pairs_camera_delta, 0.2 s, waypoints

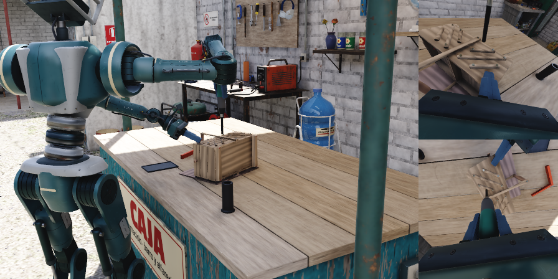R 51 -182 1762, 17 93 32, -56 -18 81, 32. L -46 0 1800, 88 47 -8, -22 25 -94, 0. Base. Camera 599, -3 -97 -24

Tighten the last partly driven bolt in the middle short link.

R: position x=+3 y=+7 z=-23 rotation rx=-0.4 ry=+0.2 rz=+0.0 grip=-32 | L: position x=+0 y=+0 z=-1 rotation rx=+0.1 ry=+0.4 rz=+0.3 | base forward=+0 left=+0 turn_left=+0.0
